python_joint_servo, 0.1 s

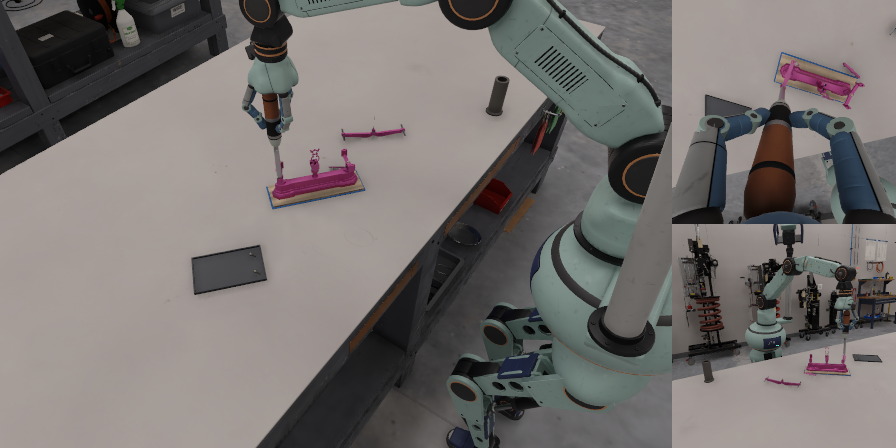R joints -16 41 58 -2 71 157, 603 176 230, 2 1 -100, -77 -64 -3, 22, tips 0 -26 145, 14 6 143, -14 7 143. Torso joints 253. Base. Camera -13 787 836, 42 -55 -73, -80 -60 -1
arm.servo_j([-0.281, 0.715, 1.014, -0.041, 1.231, 2.737])
arm.gripper.move(0.022)
arm.move_thumb(0.000, -0.026, 0.145)
arm.move_index(0.014, 0.006, 0.143)
arm.move_middle(-0.014, 0.007, 0.143)
torso.move(0.253)
base.move(0.000, 0.000, 0.000)

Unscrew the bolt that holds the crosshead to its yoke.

arm.servo_j([-0.281, 0.711, 1.022, -0.038, 1.223, 2.709])
arm.gripper.move(0.007)
arm.move_thumb(0.001, 0.004, 0.128)
arm.move_index(-0.009, -0.014, 0.123)
arm.move_middle(0.007, -0.011, 0.126)
